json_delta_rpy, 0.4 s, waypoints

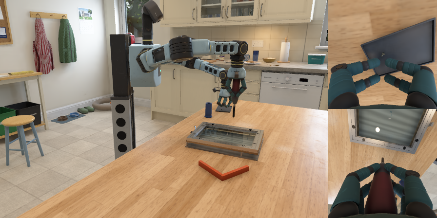R 506 -285 208, 3 9 -100, -97 23 -1, 7, tips 19 -12 129, 19 12 129, -19 12 129, -19 -12 129. L 542 105 21, 1 0 -100, 61 79 0, 8, tips 19 12 109, 19 -12 109, -19 -12 109, -19 12 109. Base. Camera 198 -1501 485, -4 96 -28, 100 3 -1

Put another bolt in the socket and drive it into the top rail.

{"right": {"position": {"x": 24.6, "y": -165.1, "z": -12.4}, "rotation": {"roll": -4.3, "pitch": 0.4, "yaw": 15.0}, "grip": 0.00, "thumb": {"thumb_x": -1.8, "thumb_y": 10.0, "thumb_z": -4.0}, "index": {"index_x": 2.0, "index_y": -18.9, "index_z": -10.1}, "middle": {"middle_x": 2.0, "middle_y": -18.0, "middle_z": -9.0}, "ring": {"ring_x": 2.0, "ring_y": 19.0, "ring_z": -10.0}}, "left": {"position": {"x": 0.2, "y": 0.4, "z": -0.2}, "rotation": {"roll": 0.0, "pitch": 0.1, "yaw": -0.1}, "thumb": {"thumb_x": 0.0, "thumb_y": -0.6, "thumb_z": 0.2}, "index": {"index_x": 0.0, "index_y": -0.2, "index_z": 0.1}, "middle": {"middle_x": 0.0, "middle_y": -0.6, "middle_z": 0.3}, "ring": {"ring_x": 0.0, "ring_y": 0.2, "ring_z": 0.2}}}
